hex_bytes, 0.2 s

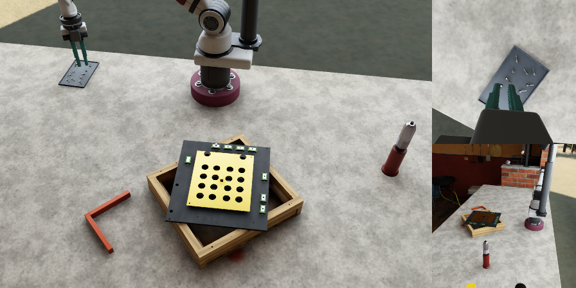R -474 917 1247, 3 99 -12, -95 -1 -32, 14. Camera 966, 0 73 68, 100 0 0

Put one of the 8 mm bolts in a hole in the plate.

7BD7F08A48017F37F6D33
